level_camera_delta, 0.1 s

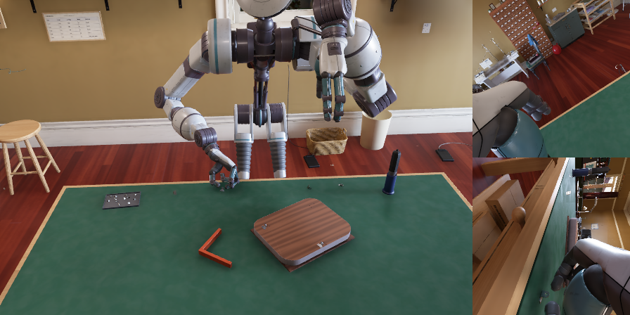R -88 1016 1366, -19 59 -78, 97 -3 -26, 10, tips 24 37 133, 26 80 135, 9 54 92. L 231 456 989, 0 100 0, -2 0 100, 119, tips 21 14 152, 30 -130 154, 6 -130 154. Base. Camera 1795, -1 53 85, 100 3 0

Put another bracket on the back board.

R500497500500500500499t500500500i500500500m500500500 B500500500
